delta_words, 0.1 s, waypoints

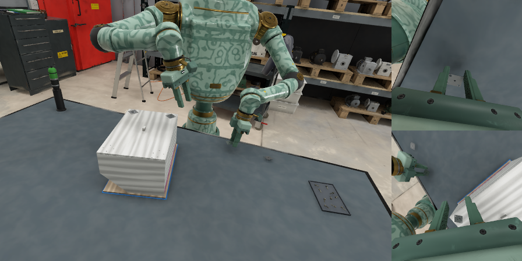R -10 302 710, 30 95 7, -53 23 -81, 35. L 225 525 820, -15 99 -6, 13 -4 -99, 30. Base. Camera 574, 5 51 86, 100 -10 0

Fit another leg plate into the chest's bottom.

R right 43 up 8 away 17 tipaway 5 cw 3 tipright 17 close 4 L left 4 up 35 near 2 tipnear 2 ccw 11 tipleft 14 close 6 B500500500
